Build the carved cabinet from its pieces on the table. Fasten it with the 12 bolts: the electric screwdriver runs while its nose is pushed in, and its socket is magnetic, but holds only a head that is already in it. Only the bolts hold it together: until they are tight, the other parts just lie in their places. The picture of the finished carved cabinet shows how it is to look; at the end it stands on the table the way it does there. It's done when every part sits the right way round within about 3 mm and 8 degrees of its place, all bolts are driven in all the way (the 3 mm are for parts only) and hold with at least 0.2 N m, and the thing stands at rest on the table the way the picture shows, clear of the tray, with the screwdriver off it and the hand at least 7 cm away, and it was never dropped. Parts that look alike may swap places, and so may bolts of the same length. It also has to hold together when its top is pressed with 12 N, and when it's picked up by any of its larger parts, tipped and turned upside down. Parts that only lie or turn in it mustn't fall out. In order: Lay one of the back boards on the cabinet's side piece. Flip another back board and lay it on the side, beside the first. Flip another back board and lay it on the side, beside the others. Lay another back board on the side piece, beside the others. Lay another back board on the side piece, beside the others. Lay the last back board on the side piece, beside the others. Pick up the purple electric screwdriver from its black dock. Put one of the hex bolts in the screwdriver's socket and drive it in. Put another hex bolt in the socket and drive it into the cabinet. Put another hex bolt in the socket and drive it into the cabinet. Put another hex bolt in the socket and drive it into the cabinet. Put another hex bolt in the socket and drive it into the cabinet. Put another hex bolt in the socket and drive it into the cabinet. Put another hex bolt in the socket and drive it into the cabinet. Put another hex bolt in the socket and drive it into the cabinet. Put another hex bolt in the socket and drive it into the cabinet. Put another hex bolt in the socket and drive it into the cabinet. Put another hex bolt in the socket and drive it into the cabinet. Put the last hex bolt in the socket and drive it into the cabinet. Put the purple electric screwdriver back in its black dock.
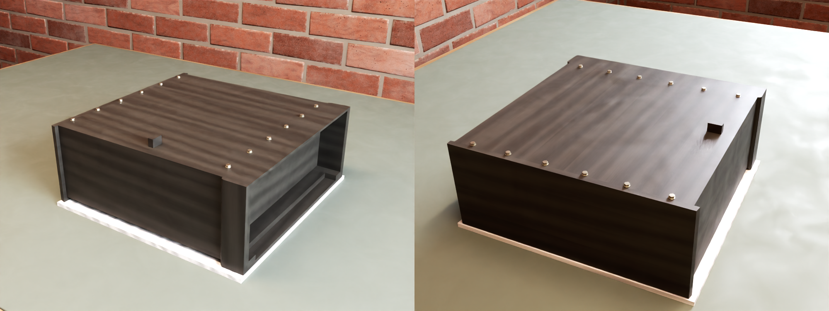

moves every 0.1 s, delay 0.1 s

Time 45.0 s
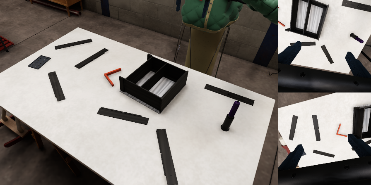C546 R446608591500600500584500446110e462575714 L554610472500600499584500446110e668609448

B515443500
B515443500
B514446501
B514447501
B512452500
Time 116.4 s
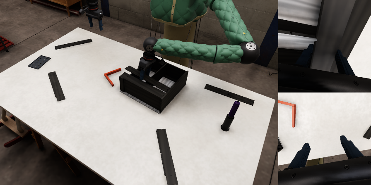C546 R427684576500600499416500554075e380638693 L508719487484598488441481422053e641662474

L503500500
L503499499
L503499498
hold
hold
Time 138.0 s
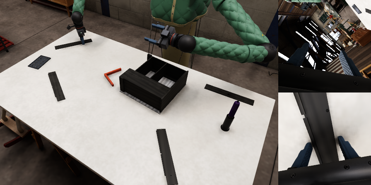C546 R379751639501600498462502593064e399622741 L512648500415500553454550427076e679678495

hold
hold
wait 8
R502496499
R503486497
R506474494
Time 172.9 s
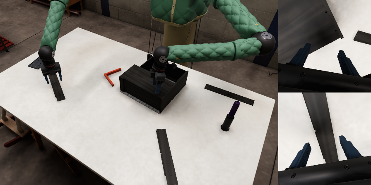C546 R360739501494600498589506545071e387626615 L523711453490599492518494402068e653648474

L505505464502480501500
L506505465502481501500
L507506464502481501500e487504497
L507507465502481500500
L507508465502481500500
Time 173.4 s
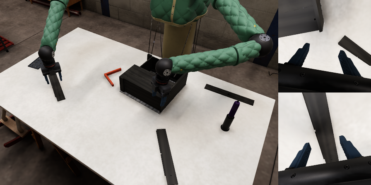C546 R360739501494600498589506545071e387626615 L525715434491599494550500414072e651650474

L508509464502480501500
L508508463501480501500
L507507464501481500500
L505506464502481500500
L505507465502480501500e475505495
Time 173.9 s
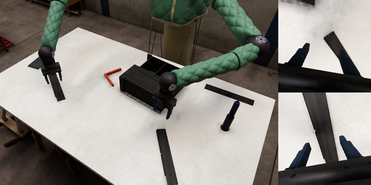C546 R360739501494600498589506545071e387626615 L528720415492600495577503436072e647652473

L505508466501481501500
L506509466501481500500
L506510467502481500500
L504511467502480500500
L504511466501480500500
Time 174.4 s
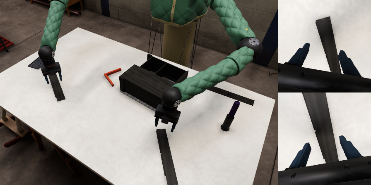C546 R360739501494600498589506545071e387626615 L531725397493600497594506466072e638654471

L504512468501481500500
L505514467501480500500
L505515471501482499500
L504516473501485499500
L504516479500490500500
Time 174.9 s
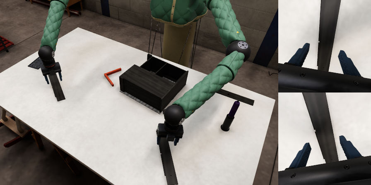C546 R360739501494600498589506545071e387626615 L533733379494600499600506500072e625658470

L504516485500495500500
L503510492
L502504498
L501499501
hold
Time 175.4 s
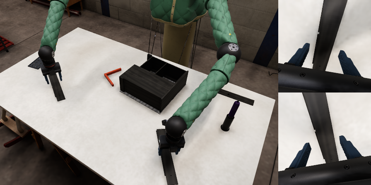C546 R360739501494600498589506545071e386625615 L534739371495600499599505510072e616660471

hold
hold
hold
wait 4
R501500501500500500495
R502508501
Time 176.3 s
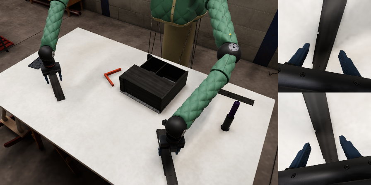C546 R360739501494600498589506545071e386625615 L534740371495600499599505510072e616660471

R502516500500500500489
R501520500500499500500
R501518499500499500495
R501515500
R500509500
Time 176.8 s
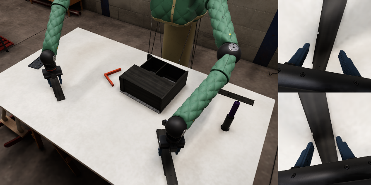C546 R361747501495600498589506546055e388630613 L534740371495600499599505509072e616660471

R499505501
R500502501
R501501501
R501501501
hold
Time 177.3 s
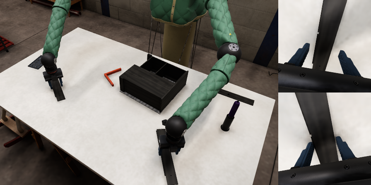C546 R360751500495600498589506546055e388633612 L534739371495600499599505510072e616660471

hold
hold
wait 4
R500500501500500500484
hold
hold
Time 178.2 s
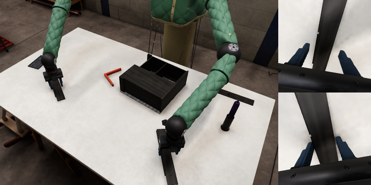C546 R361751500495600498589505546055e388633611 L534740371495600499599505510072e616660471

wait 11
R500499501
R503492501
R507482502
R514470502
R523462504500499500500
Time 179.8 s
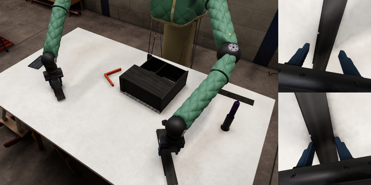C546 R362749500495600498589506546049e388631612 L534740371495600499599505509072e616660471

R527465503500494500500
R527474501501488501500
R526482500501483500500
R526484500501481500500
R525487502501480500500e503496492
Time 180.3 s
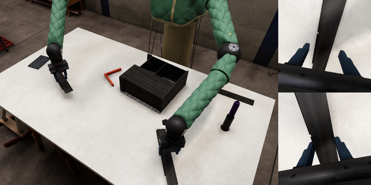C546 R374734501494600497581506558049e386621617 L534739372495600499599505510072e616660471

R525488502501480501500 Le482500499
R525488501501480501500 Le483501499
R525491502501480501500 Le484507498
R525489502501480500500e504502492
R524490504501481500500
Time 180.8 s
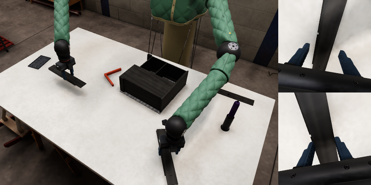C546 R387729501494600497555506583049e386617618 L534740372495600499599505509072e615659471

R524488503500480500500
R524490503501480500500
R524490503501481501500
R524490502501481501500
R524491502500480501500
